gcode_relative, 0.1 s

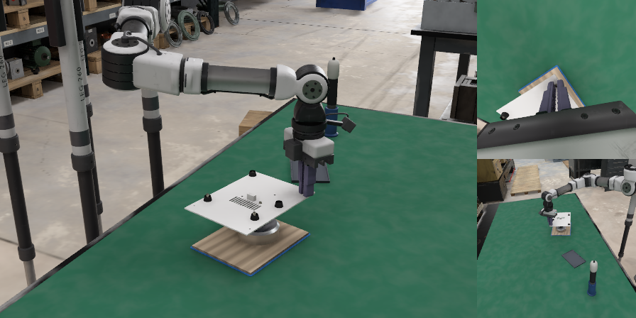R 749 -184 110, 0 0 -100, 84 -55 0, 6. Base. Camera 1153 -1236 670, -43 81 -40, 88 47 -1

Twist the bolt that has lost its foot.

G91 G1 X0.4 Y0.8 Z0.0 A0.0 B0.0 C1.8 S0.0
